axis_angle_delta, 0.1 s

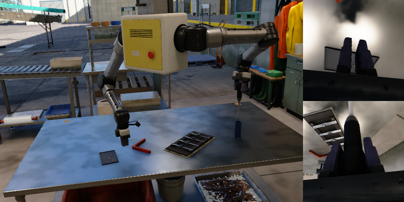R 510 -218 330, -26 0 -97, -1 -100 0, 35. L -87 197 69, 4 -1 -100, -43 -90 -1, 10. Base. Camera -1060 -1007 819, 68 67 -31, 69 -72 -5

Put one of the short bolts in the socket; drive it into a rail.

right position: 0.0 0.0 0.1; rotation: -0.98 0.13 -0.16 0.1; gripper: 0.0
left position: -4.8 1.0 -1.4; rotation: 0.00 0.00 1.00 1.5
